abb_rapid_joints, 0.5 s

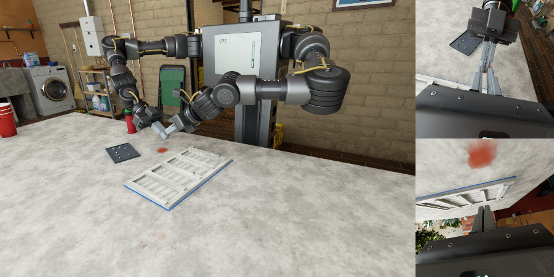R joints 93 42 -123 107 -9 18 -112, 499 -99 81, 0 82 -58, -100 0 0, 2. L joints 73 24 -84 101 -38 2 70, 500 -68 109, 0 -83 -56, -100 1 0, 11. Torso joints 649. Base. Camera 1031 457 388, -75 -52 -40, -56 83 -3
T_ROB_R: MoveAbsJ [93.2,41.7,-123.4,106.7,-9.4,18.5,-111.7], vmax, fine, tool0;
T_ROB_R: g_MoveTo 1.8;
T_ROB_L: MoveAbsJ [73.0,23.9,-84.4,100.9,-38.2,2.2,69.6], vmax, fine, tool0;
T_ROB_L: g_MoveTo 11.1;
Set_torso [648.6];
Set_base [0.0,0.0,0.0];

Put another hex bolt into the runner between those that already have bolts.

T_ROB_R: g_MoveTo 0.0;
T_ROB_L: MoveAbsJ [71.8,22.4,-84.7,99.6,-37.3,1.6,68.7], vmax, fine, tool0;
